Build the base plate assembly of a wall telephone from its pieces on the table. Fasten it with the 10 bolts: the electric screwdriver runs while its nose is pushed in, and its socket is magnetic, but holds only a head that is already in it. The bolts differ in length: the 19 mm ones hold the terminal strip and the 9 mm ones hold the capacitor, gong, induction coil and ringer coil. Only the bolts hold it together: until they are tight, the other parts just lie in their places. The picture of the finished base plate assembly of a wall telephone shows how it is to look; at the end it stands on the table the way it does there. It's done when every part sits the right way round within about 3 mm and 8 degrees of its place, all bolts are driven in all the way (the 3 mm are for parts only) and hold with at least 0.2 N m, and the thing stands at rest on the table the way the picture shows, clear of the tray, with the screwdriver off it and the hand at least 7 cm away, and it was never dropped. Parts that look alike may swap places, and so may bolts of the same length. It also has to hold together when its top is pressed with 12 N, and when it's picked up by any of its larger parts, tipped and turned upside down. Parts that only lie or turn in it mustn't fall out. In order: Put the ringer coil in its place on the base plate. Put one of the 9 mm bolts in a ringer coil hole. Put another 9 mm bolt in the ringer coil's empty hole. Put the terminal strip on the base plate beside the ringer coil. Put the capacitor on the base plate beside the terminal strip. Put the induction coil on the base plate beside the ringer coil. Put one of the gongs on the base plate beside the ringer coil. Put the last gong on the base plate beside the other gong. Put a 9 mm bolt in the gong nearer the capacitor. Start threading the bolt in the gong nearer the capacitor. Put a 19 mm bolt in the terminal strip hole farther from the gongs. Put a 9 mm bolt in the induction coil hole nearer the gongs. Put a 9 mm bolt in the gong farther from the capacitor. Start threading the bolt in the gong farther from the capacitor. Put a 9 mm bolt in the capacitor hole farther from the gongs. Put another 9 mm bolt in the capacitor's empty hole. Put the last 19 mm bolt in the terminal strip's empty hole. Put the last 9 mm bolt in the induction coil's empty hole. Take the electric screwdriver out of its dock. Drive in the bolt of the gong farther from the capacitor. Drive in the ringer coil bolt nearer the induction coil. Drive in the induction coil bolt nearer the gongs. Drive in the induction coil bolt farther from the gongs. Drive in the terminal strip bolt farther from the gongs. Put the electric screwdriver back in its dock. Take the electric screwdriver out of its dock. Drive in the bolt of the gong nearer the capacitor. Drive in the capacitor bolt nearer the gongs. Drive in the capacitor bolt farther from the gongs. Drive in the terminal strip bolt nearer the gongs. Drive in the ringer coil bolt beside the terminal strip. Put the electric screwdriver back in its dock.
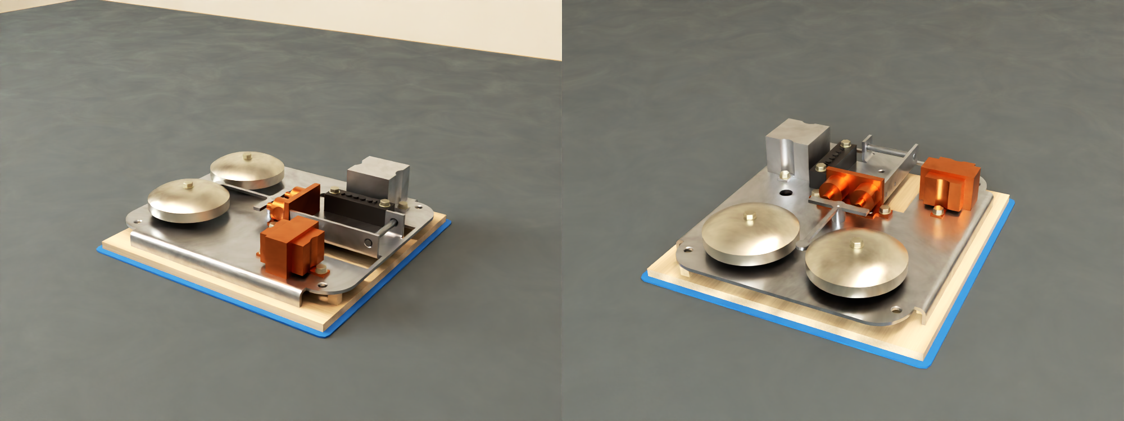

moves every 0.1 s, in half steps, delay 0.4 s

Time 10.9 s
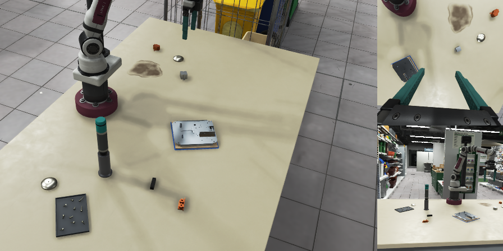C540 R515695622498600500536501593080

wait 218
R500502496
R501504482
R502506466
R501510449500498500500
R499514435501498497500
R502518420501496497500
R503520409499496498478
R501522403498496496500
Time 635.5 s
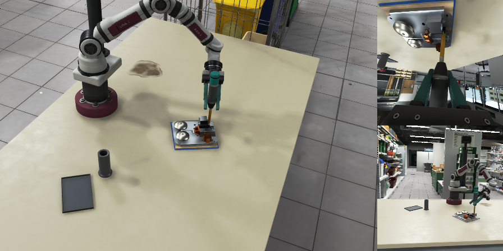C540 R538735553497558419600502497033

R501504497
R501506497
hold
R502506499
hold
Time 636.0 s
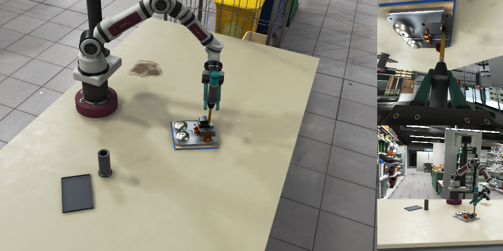C540 R538735553497558419600502497033

R499506498
R499506498
hold
hold
hold
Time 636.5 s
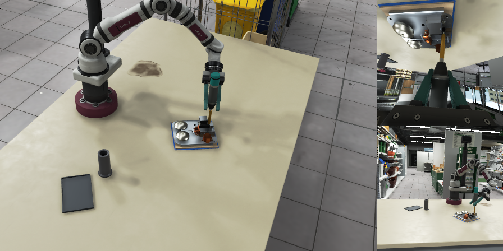C540 R538736553496558419600502497033

hold
R501506497
hold
R499506498
hold
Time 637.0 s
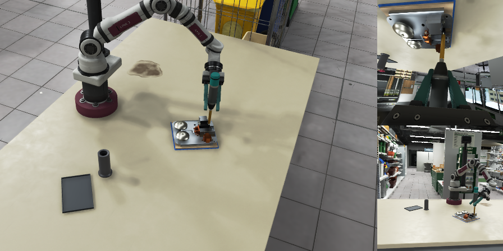C540 R538736553496558419600502497033

hold
hold
hold
hold
hold
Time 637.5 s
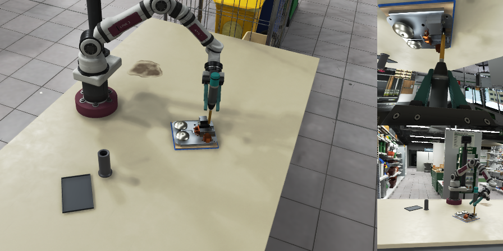C540 R538736553497559419600502497033

hold
R500506500
hold
hold
hold
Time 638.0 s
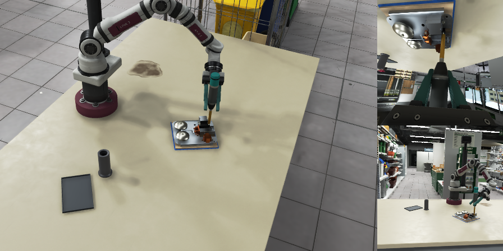C540 R538736553496558419600502497033

R499506498
hold
hold
hold
hold
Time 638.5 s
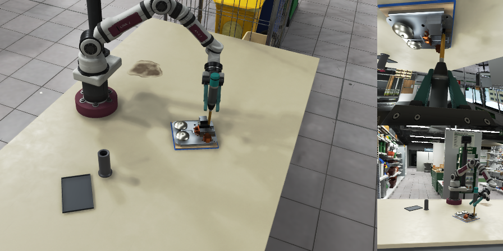C540 R538736553496558419600502497033

hold
hold
hold
R500506500
hold
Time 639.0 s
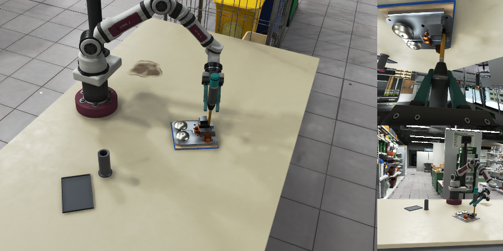C540 R538737553497558419600502497033

hold
R501504497
R499506498
hold
hold
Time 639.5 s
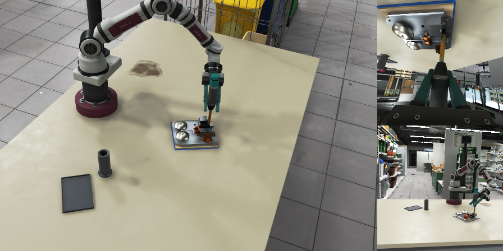C540 R538737553497558419600502497033

hold
R502504499
hold
hold
R500506500
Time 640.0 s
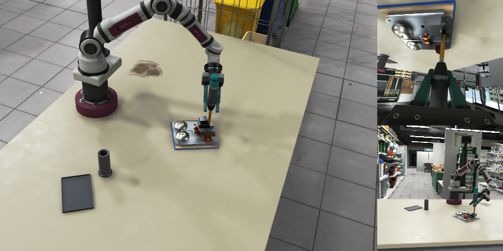C540 R538737553497558419600502497033

hold
hold
hold
hold
hold
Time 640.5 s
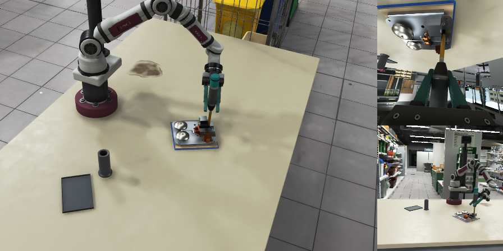C540 R538737553496558419600502497033

hold
hold
hold
R500504500
hold
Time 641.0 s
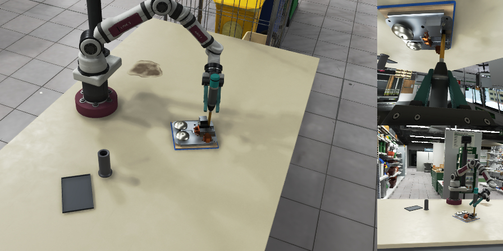C540 R538738553496558419600502497033

hold
R500500500
R500498500
hold
R500502500
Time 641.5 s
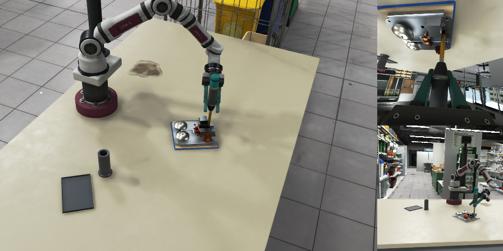C540 R538738553496558419600502497033

R500504500
R500506500
R500508500
hold
R499506498
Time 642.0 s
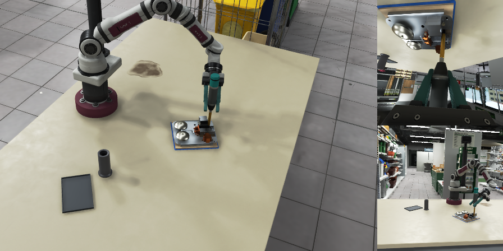C540 R538737553496558419600502497033

hold
hold
hold
hold
hold
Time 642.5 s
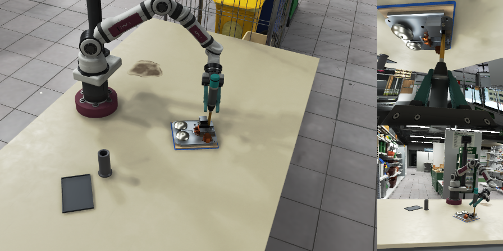C540 R538738553497558419600502497033

hold
hold
hold
hold
hold
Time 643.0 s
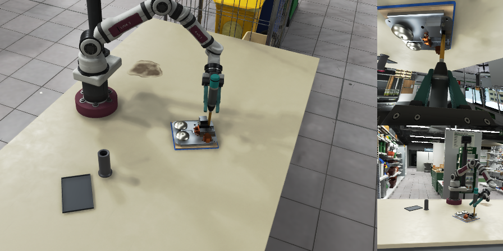C540 R538738553496558419600502497033

R500504500
R500496500
R500484500
R499470503
R501454506
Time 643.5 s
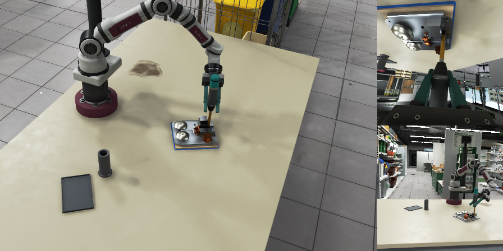C540 R538738553496558419600502497033

R501464522
R500490539
R499512533
R498524514
R498524501
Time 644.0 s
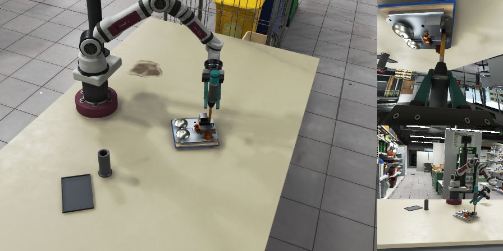C540 R538732554497559419600501497033

R500516500
hold
R498500501
hold
hold
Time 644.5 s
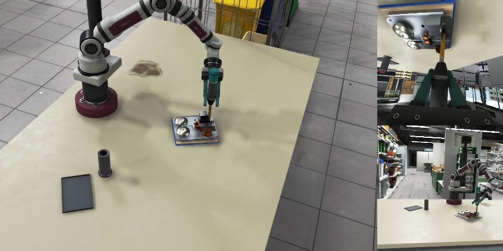C540 R538736559497558419600500497033

hold
hold
hold
hold
hold
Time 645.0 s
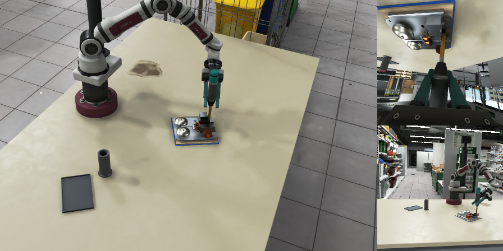C540 R538737560497558419600501497033

hold
hold
hold
hold
hold
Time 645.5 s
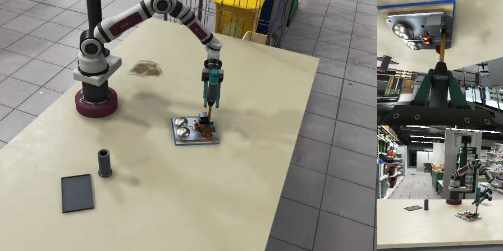C540 R538737560497558419600501497033

hold
hold
hold
hold
hold
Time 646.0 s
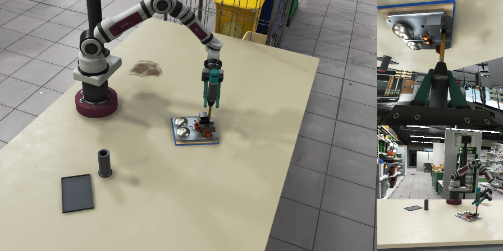C540 R538737560497558419600501497033

hold
hold
hold
hold
hold
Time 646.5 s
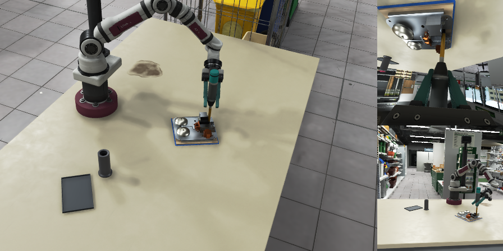C540 R538737560497558419600501497033

hold
hold
hold
hold
hold
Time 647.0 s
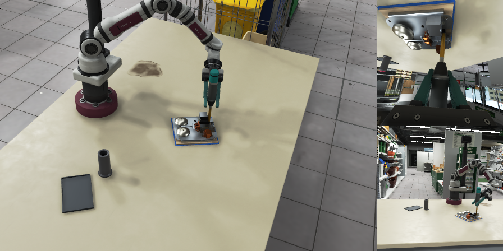C540 R538737560497558419600501497033

hold
hold
hold
hold
hold
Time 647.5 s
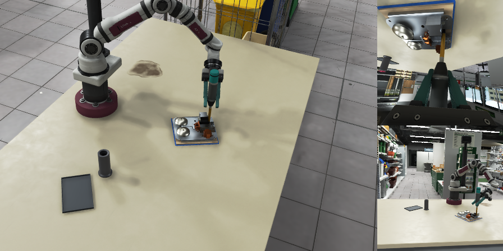C540 R538737560497558419600501497033

hold
hold
hold
hold
hold
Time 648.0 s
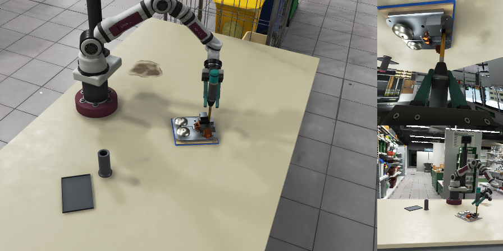C540 R538737560497558419600501497033

hold
hold
hold
hold
hold
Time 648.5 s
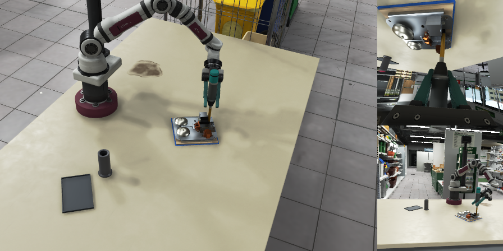C540 R538737560497558419600501497033

hold
hold
hold
hold
R498500501
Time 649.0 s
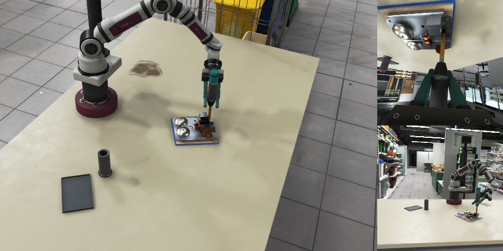C540 R538737559497558419600501497033

R496502502
R494504501
R494506501
R496506500
R496508500
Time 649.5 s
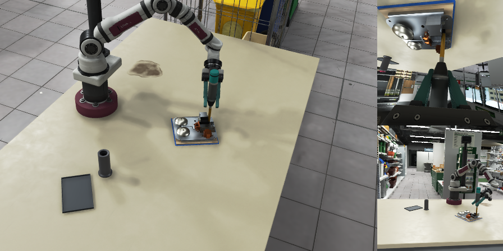C540 R538737560497558419600501497033

R496508500
hold
R494506501
R495508498
R495510498
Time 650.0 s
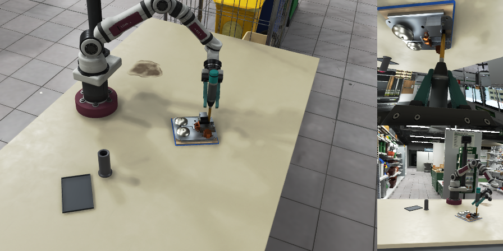C540 R538737560497558418600500497033

hold
hold
R495510498
hold
hold
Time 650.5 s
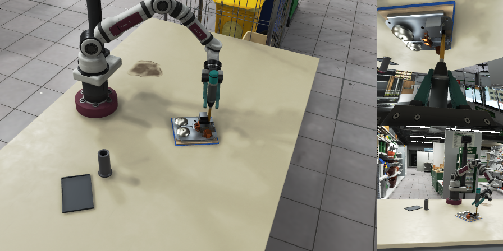C540 R538738559497558419600501497033

R500498500500500500500
hold
hold
hold
hold
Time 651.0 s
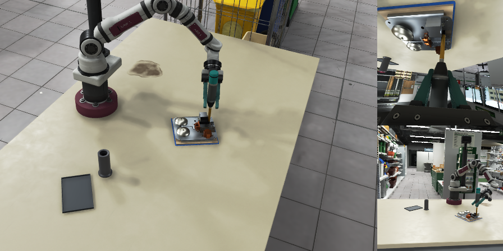C540 R538738559497558419600501497033

hold
hold
hold
R498504501
R496508502500506500500
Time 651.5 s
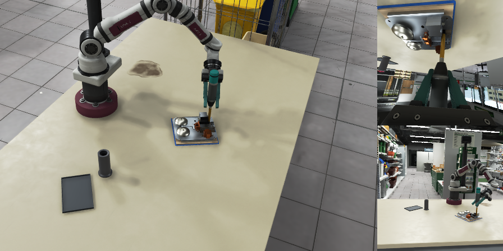C540 R538737559498558419600501498033

hold
R500502500
R500498500
R498496501
R498496501
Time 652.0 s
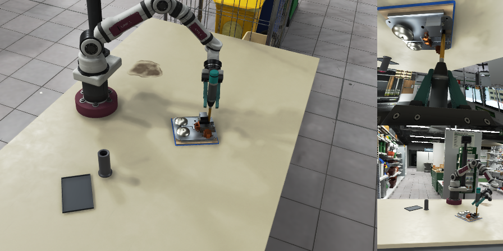C540 R538738560496558418600501496033

hold
hold
R498498501
hold
hold
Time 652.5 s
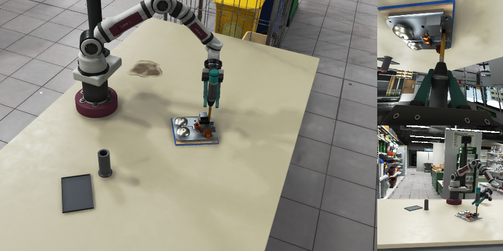C540 R538737560496558418600501496033

hold
hold
hold
hold
hold
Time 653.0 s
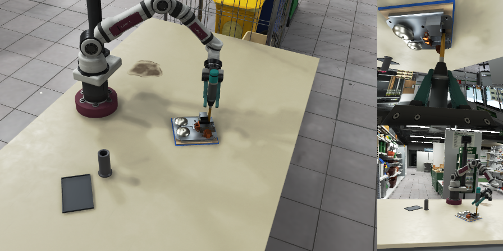C540 R538737560496558419600501496033

hold
hold
hold
hold
hold
